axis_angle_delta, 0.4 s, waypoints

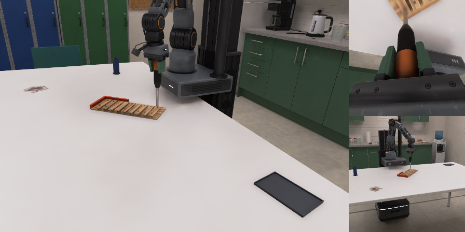R 287 199 193, -12 -3 -99, 46 -89 -3, 33. Base. Camera 726 1208 469, -42 -81 -41, -89 45 3

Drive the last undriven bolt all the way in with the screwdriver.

position: -0.1 0.0 -0.2; gripper: 0.0
base: 0.0 0.0 0.0
